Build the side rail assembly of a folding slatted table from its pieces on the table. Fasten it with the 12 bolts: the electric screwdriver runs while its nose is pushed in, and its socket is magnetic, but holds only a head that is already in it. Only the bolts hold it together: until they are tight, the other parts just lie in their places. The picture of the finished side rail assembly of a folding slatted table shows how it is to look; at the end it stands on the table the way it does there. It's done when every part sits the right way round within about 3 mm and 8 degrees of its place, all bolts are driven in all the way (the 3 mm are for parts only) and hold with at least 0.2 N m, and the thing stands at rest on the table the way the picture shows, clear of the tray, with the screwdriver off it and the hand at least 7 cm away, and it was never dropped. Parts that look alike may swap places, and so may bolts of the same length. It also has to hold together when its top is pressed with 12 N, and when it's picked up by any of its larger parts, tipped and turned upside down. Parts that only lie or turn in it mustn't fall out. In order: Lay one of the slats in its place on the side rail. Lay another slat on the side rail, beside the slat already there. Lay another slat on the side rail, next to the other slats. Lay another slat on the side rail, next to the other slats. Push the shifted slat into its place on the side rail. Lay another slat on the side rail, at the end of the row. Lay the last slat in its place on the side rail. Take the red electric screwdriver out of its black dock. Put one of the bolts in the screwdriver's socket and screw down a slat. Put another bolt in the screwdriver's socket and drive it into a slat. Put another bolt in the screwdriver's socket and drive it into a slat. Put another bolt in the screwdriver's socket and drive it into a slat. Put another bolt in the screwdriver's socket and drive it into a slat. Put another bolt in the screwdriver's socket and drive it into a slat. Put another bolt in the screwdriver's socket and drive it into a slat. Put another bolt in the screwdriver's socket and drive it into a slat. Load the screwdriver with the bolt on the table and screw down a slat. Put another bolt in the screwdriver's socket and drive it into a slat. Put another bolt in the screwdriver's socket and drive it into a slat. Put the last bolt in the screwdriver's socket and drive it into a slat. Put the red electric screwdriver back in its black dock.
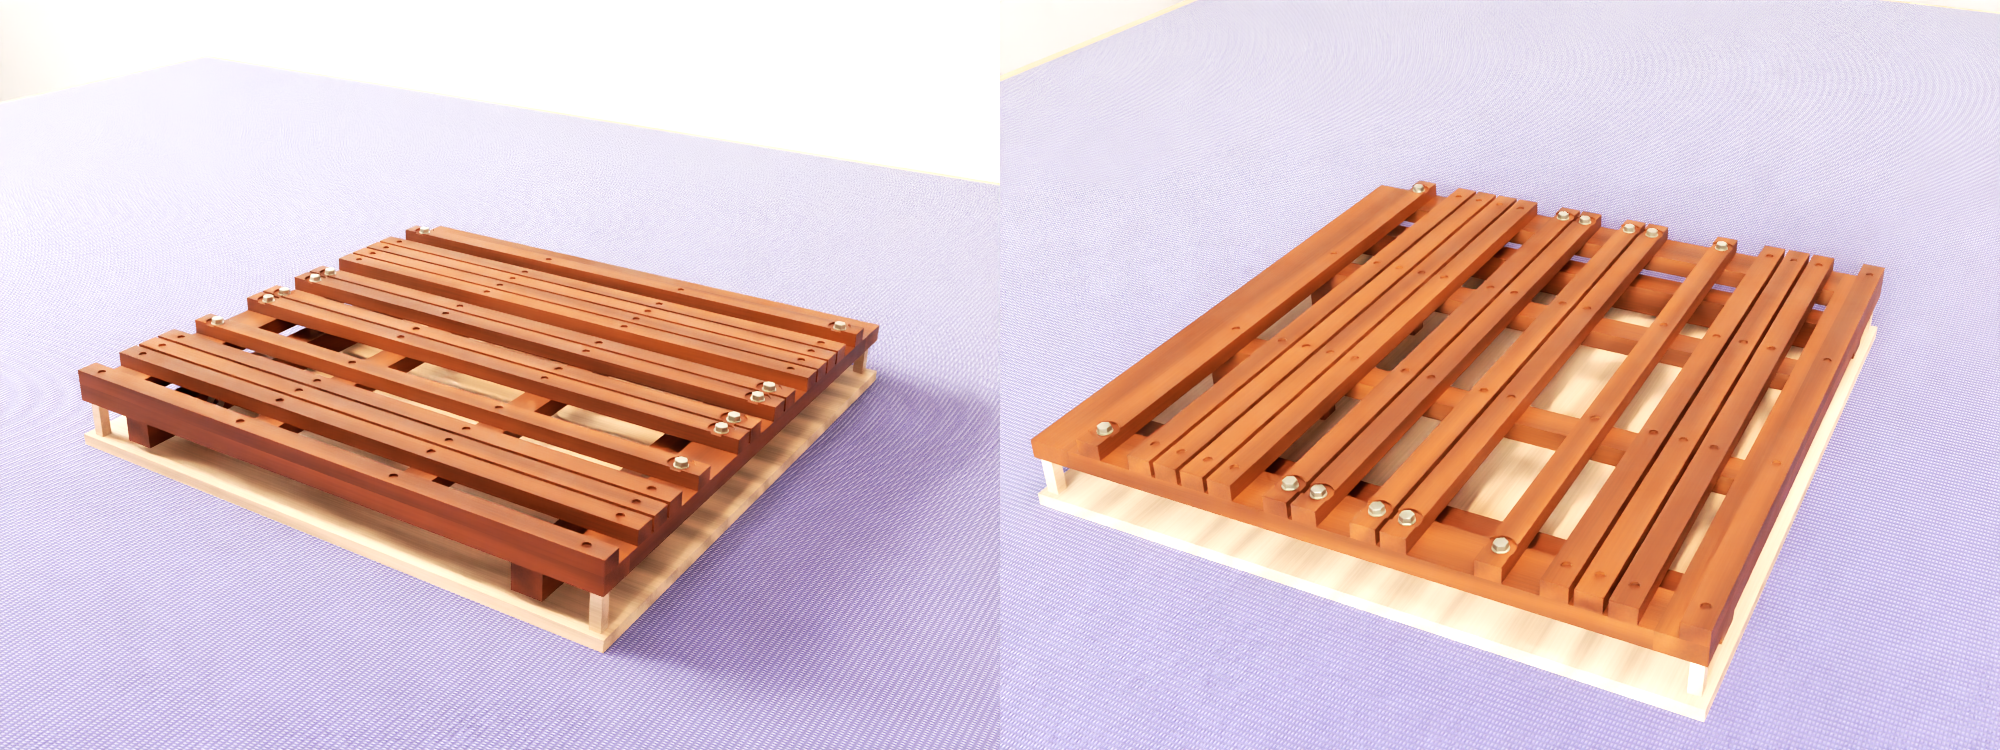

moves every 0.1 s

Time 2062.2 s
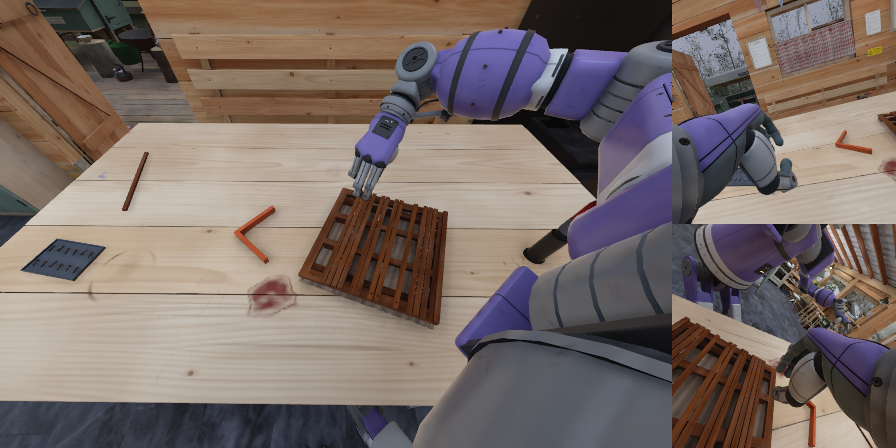C551 R514579336477597489445478419022t515528624i523565625m507565625r490540566e589528317 L388569261529583548521543412013t518473607i517434608m507456574r490459566e407558152 E462551

R485492508490532505500
R486492508489531504500
R486492508488532504500
R485492508487532504500
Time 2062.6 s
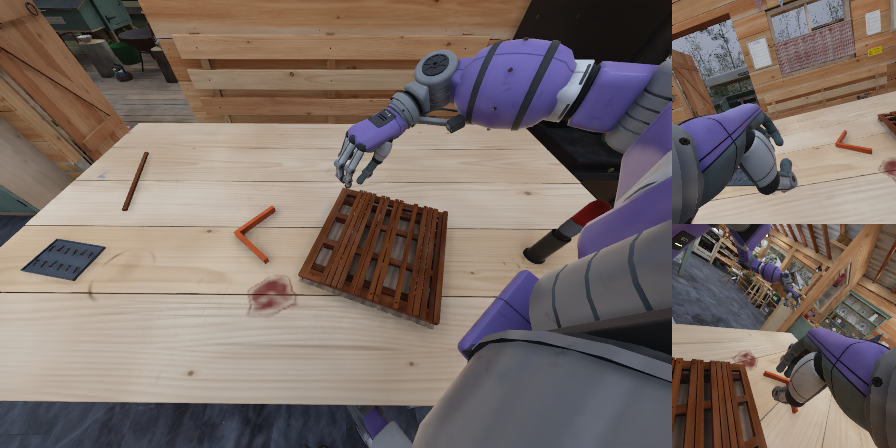C551 R507575340466593486417463457022t515528624i523565625m507565625r490540566e595529312 L388569261529583548521543412013t518473607i517434608m507456574r490459566e407558152 E462551

R485492509486531505500
R485491509486530504500e511507488
R485492508485529503500
R485492507484529504500
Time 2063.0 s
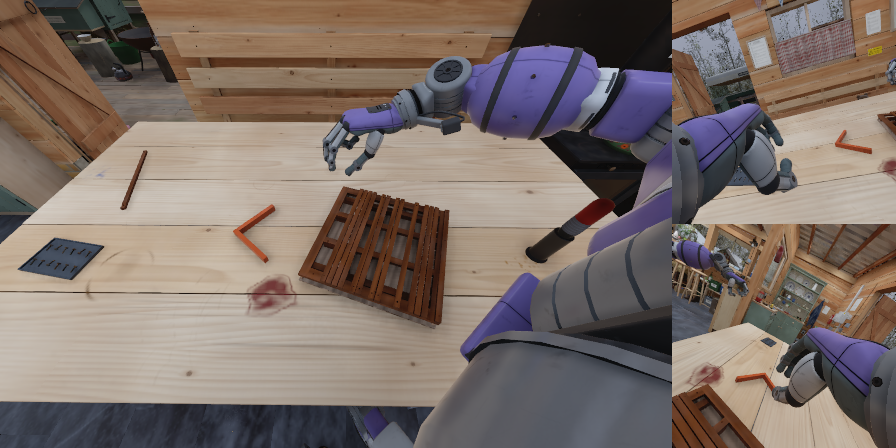C551 R501570343455588484411455506022t515528624i523565625m507565625r490540566e600530307 L389567261529583548521543412013t518473607i517434608m507456574r490459566e407557152 E462551

R485492507483529504500
R488494506486523503500
R491495505489517502500
R495497503494510501500
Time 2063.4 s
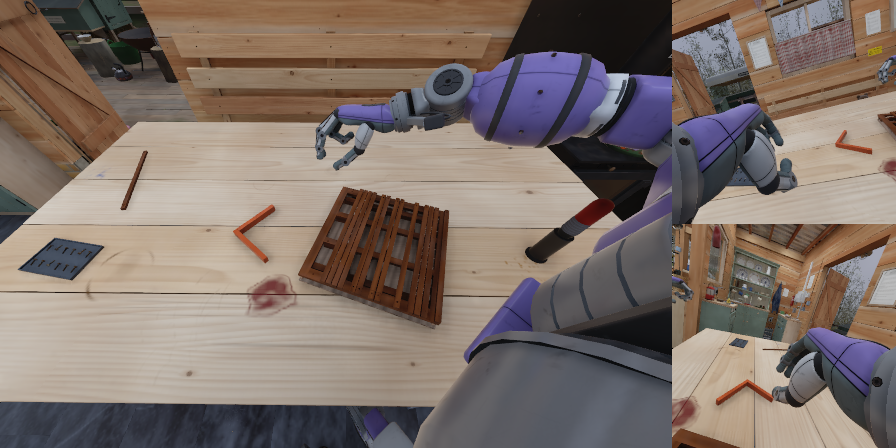C551 R496567346446583483420456540022t515528624i523565625m507565625r490540566e602530305 L389567261529583548521543412013t518473607i517434608m507456574r490459566e407557152 E462551

hold
hold
hold
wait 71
E504499
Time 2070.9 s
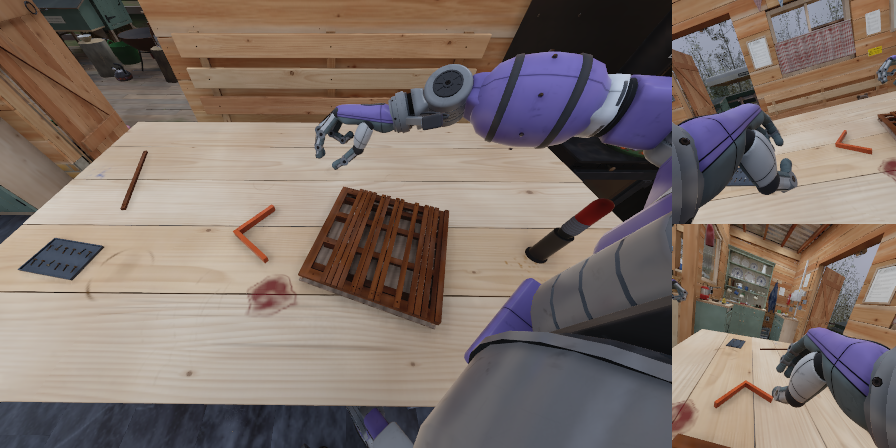C551 R496567346446583483420456542022t515528624i523565625m507565625r490540566e602530305 L389567261529583548521543412013t518473607i517434608m507456574r490459566e407557152 E462551

E521496
E550491
E583486
E615480
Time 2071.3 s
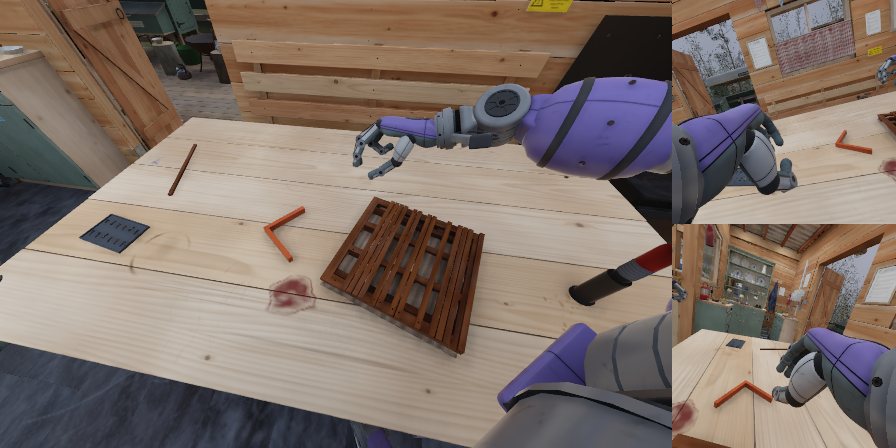C550 R516566345444583492428456554022t515528624i523565625m507565625r490540566e615529287 L397566279536583542506543410013t518473607i517434608m507456574r490459566e398556168 E475549

E639476
E654473
E658472
E649473
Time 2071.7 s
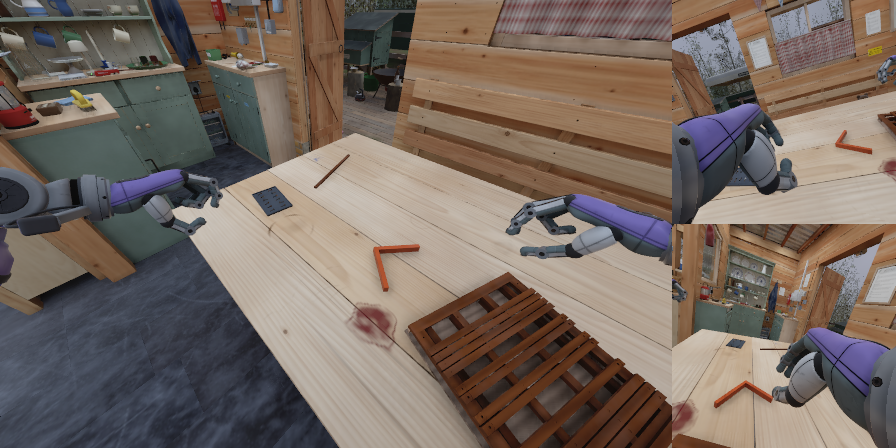C543 R579569312450583525471456585022t515528624i523565625m507565625r490540566e627532208 L443569324554583514454543422013t518473607i517434608m507456574r490459566e380559233 E511543

E631477
E605481
E571488
hold
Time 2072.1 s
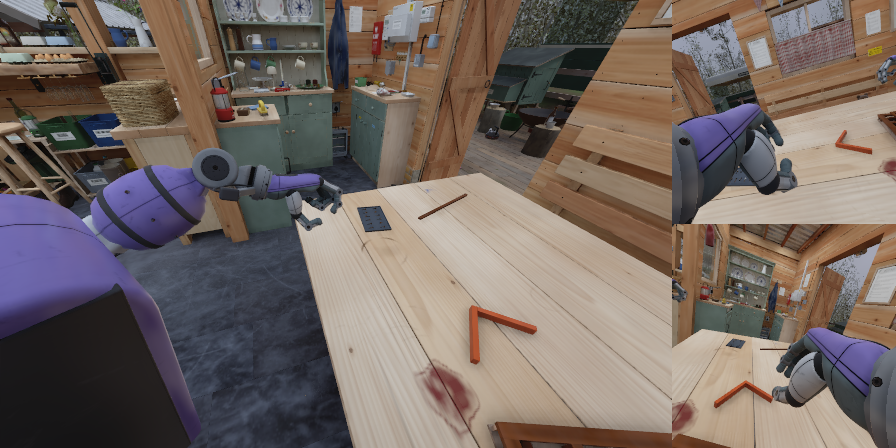C538 R609565265469583547518456588022t515528624i523565625m507565625r490540566e599528152 L497565345554583486422543456013t518473607i517434608m507456574r490459566e397556296 E536538

hold
hold
hold
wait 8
B500501499
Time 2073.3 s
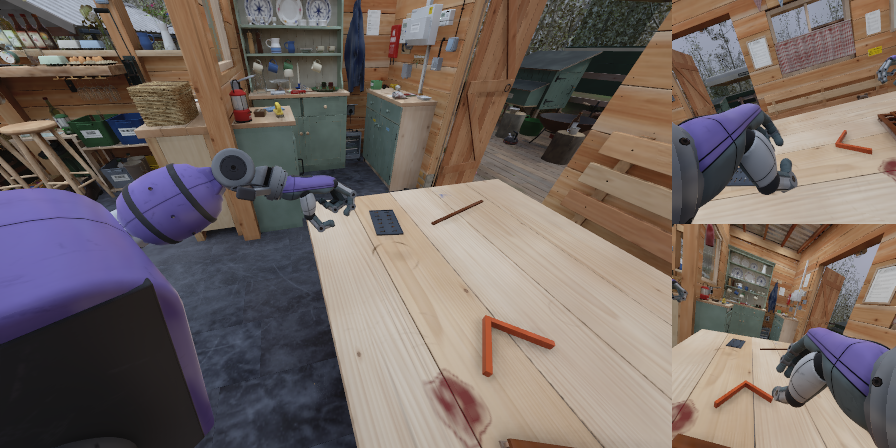C538 R613568261471583548521456587022t515528624i523565625m507565625r490540566e599530148 L505568345553583483420543459013t518473607i517434608m507456574r490459566e403558300 E538538

B500503496
B500506493
B501508490
B501510487
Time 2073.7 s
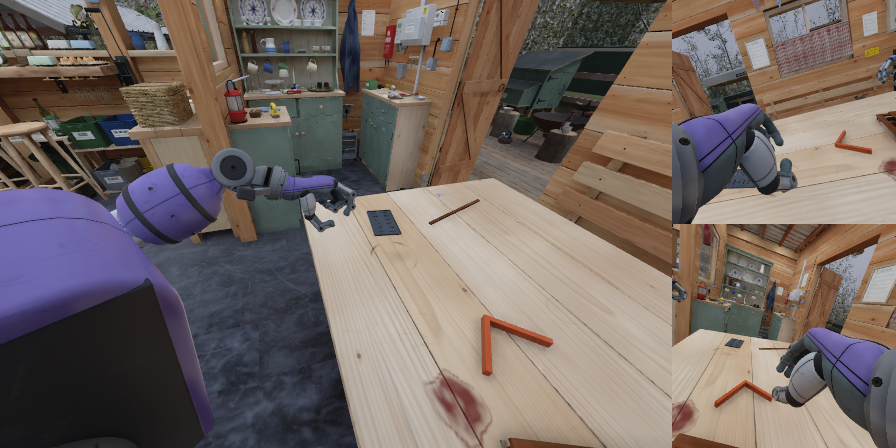C538 R613568261471583548522456587022t515528624i523565625m507565625r490540566e599531148 L505568345553583483420543459013t518473607i517434608m507456574r490459566e403558300 E538538

B501513484
B501515481
B502517478
B502519476
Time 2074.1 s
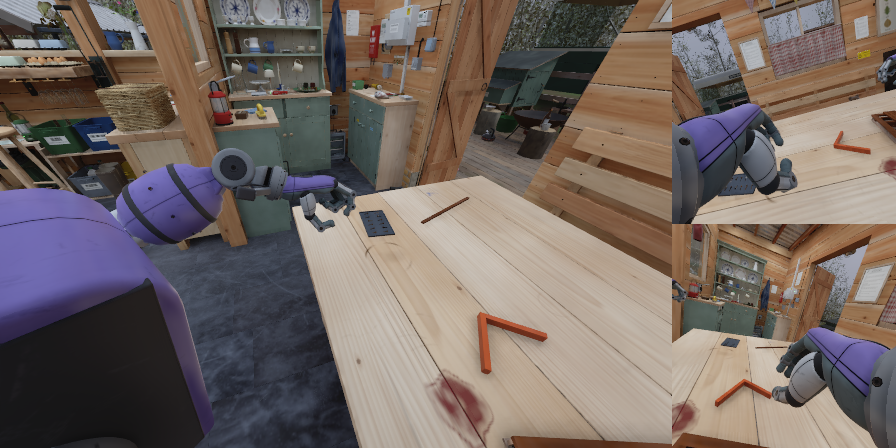C538 R611571258471583548522456587022t515528624i523565625m507565625r490540566e597533146 L504571343553583483420543459013t518473607i517434608m507456574r490459566e402561297 E538538

B502521474
B502523471
B502525469
B502527466
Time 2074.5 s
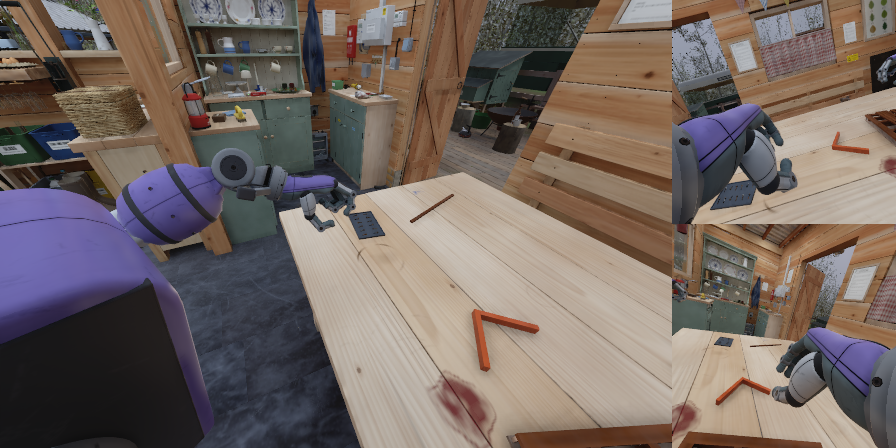C538 R610572258472583549523456587022t515528624i523565625m507565625r490540566e595534146 L503571344553583482419543460013t518473607i517434608m507456574r490459566e401562299 E538538

B503529463
B503530462
B503532460
B503534458
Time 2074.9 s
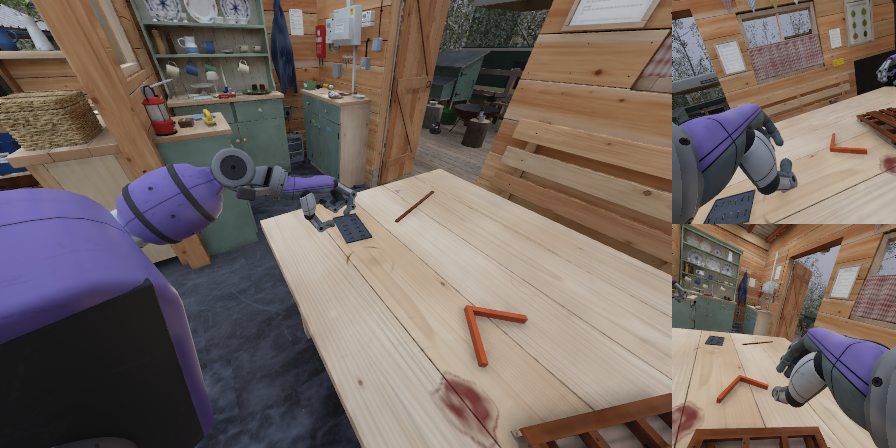C539 R606569254472583549523456587022t515528624i523565625m507565625r490540566e591532142 L500569339553583482419543460013t518473607i517434608m507456574r490459566e397559295 E538538

B504535456
B504536454
B504537453
B504538452
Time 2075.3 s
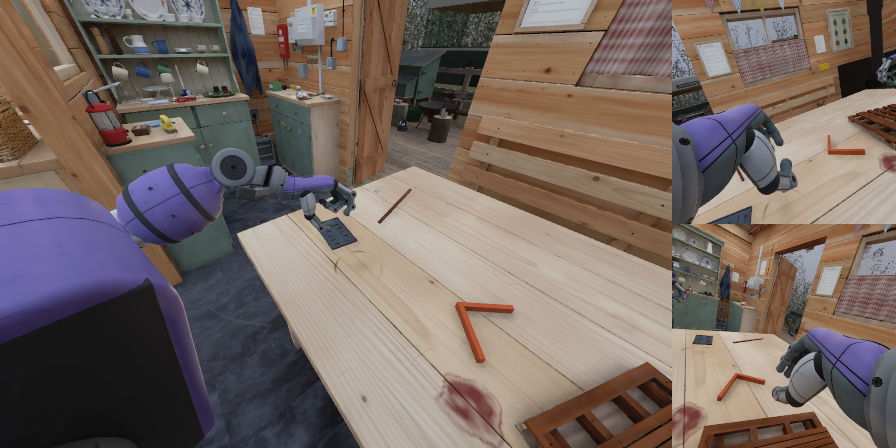C538 R611566254473583549524456587022t515528624i523565625m507565625r490540566e595528142 L506566341553583482418543462013t518473607i517434608m507456574r490459566e403556298 E538538

B505539450
B505540449
B504541450
B504541449
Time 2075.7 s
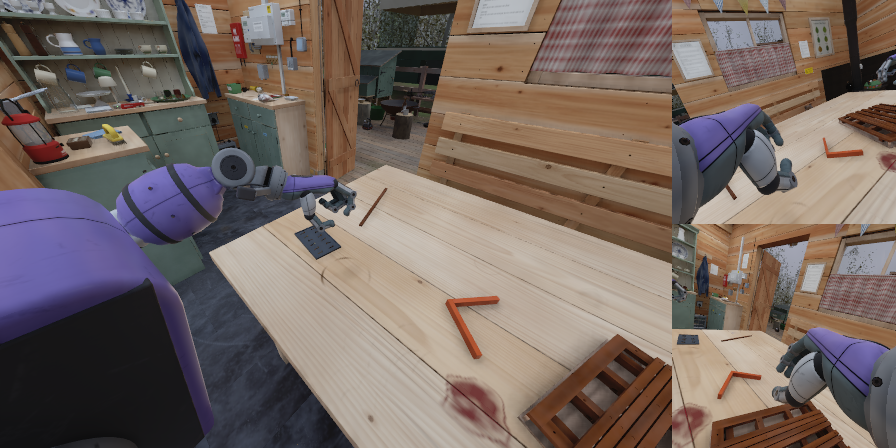C539 R609569259471583548522456587022t515528624i523565625m507565625r490540566e597532147 L502569343553583483420543459013t518473607i517434608m507456574r490459566e400559297 E538538

B505541449
B505540448
B505541448
B504541448
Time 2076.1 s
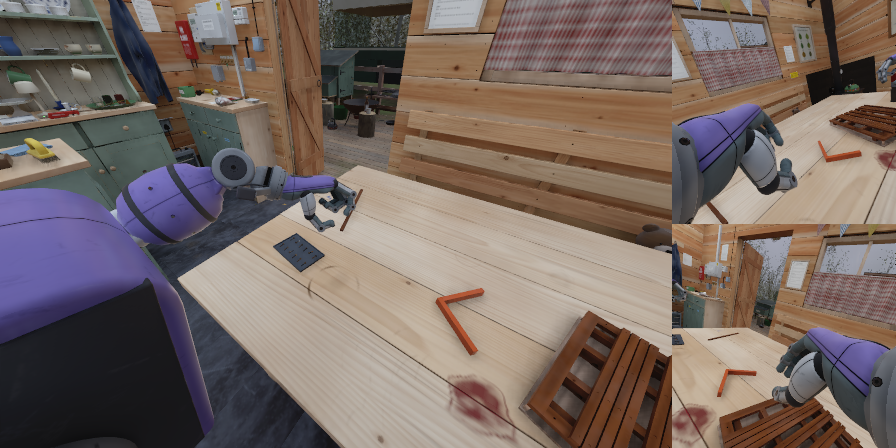C538 R610575258472583549523456587022t515528624i523565625m507565625r490540566e596538146 L504575343553583482419543460013t518473607i517434608m507456574r490459566e401565298 E538538

B504541448
B504540449
B505541449
B505540450
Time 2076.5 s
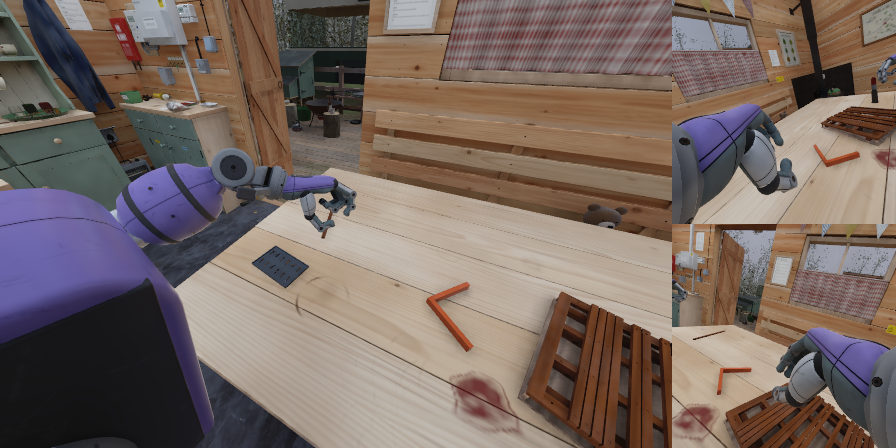C538 R609571258472583549523456587022t515528624i523565625m507565625r490540566e595533146 L502571343553583483419543460013t518473607i517434608m507456574r490459566e400561298 E538538

B504539451
B504538452
B504537453
B504536455
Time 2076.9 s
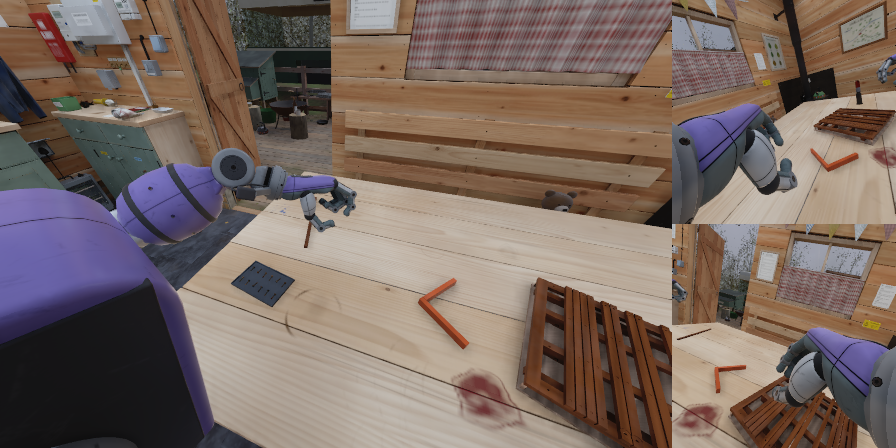C538 R611571259472583549523456587022t515528624i523565625m507565625r490540566e597533147 L504571344553583483419543460013t518473607i517434608m507456574r490459566e402561299 E538538

B504535457
B504534457
B503532459
B503530462
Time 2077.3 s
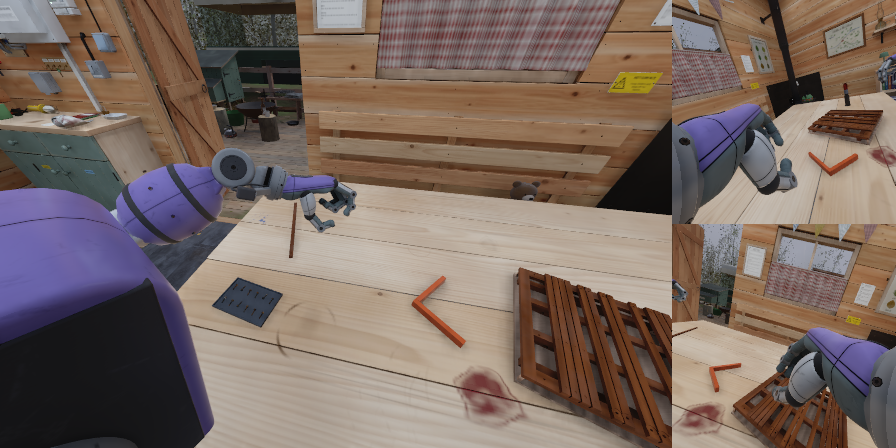C539 R611572257472583549523456587022t515528624i523565625m507565625r490540566e597534144 L504572342553583482419543460013t518473607i517434608m507456574r490459566e402562297 E538538

B503529463
B503528465
B502526467
B502523471
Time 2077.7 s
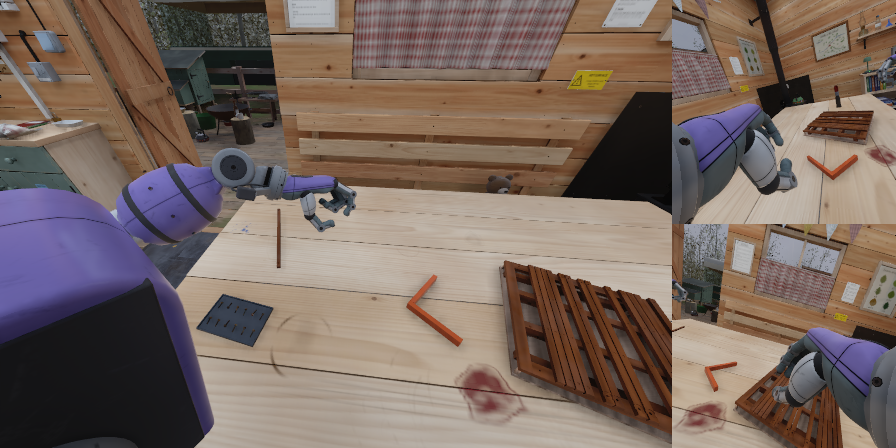C538 R615571260471583548521456587022t515528624i523565625m507565625r490540566e602534147 L507571343553583483420543459013t518473607i517434608m507456574r490459566e405561297 E538538

B502521473
B502519476
B501517478
B501515481
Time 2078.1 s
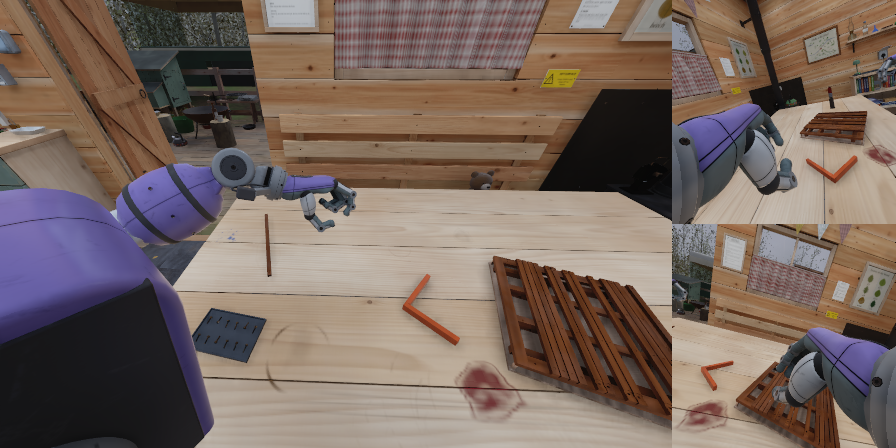C538 R610568255472583549523456587022t515528624i523565625m507565625r490540566e594531142 L503568341553583482419543460013t518473607i517434608m507456574r490459566e401559297 E538538

B501513484
B501511487
B500508490
B500506493
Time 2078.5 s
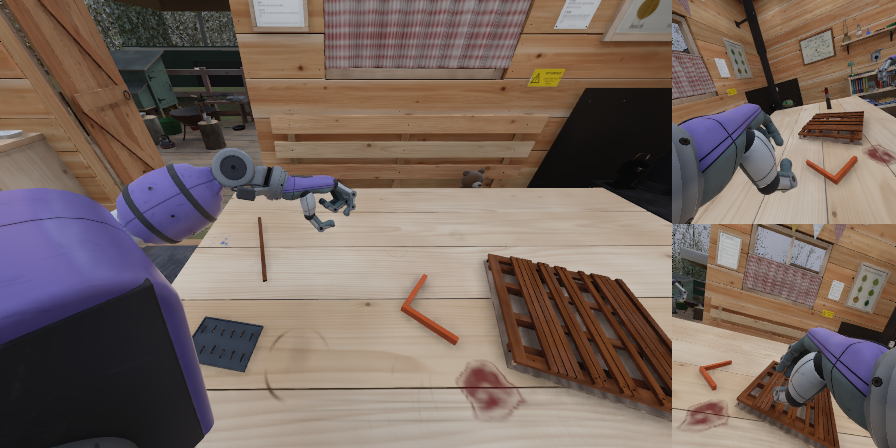C539 R611571258471583548522456587022t515528624i523565625m507565625r490540566e596533146 L504571343553583483419543459013t518473607i517434608m507456574r490459566e402561299 E538538

B500503495
hold
hold
hold
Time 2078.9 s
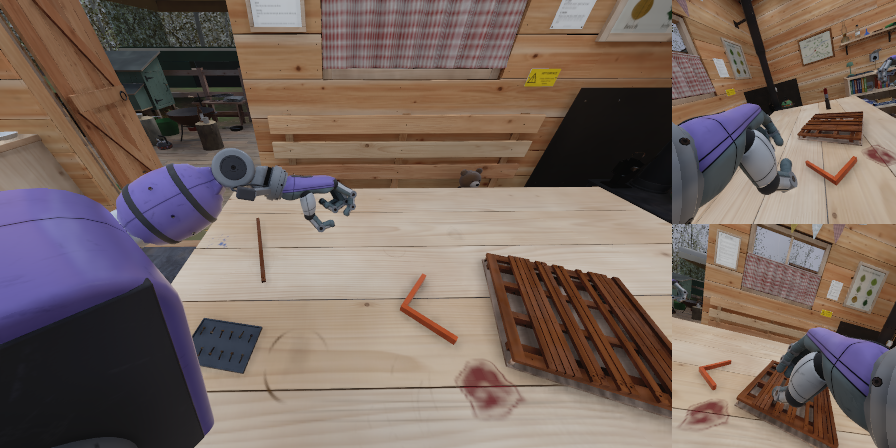C538 R611571259471583548522456587022t515528624i523565625m507565625r490540566e596533146 L503571343553583483420543459013t518473607i517434608m507456574r490459566e401561299 E538538

hold
hold
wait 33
B503499497
B508497492
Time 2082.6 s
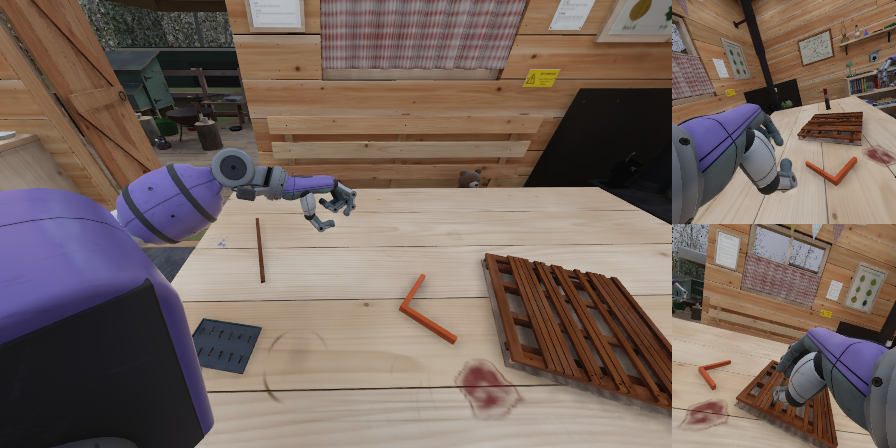C538 R611571259472583549522456587022t515528624i523565625m507565625r490540566e596533146 L504571343553583483420543460013t518473607i517434608m507456574r490459566e402561299 E538538

B510496491
hold
hold
hold
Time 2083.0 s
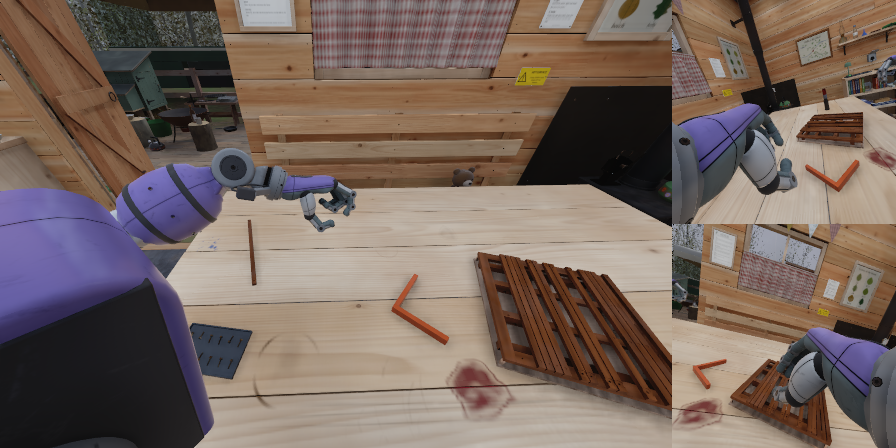C538 R611570259471583548521456588022t515528624i523565625m507565625r490540566e597533146 L503570342553583484420543458013t518473607i517434608m507456574r490459566e401560298 E538538

hold
hold
hold
hold
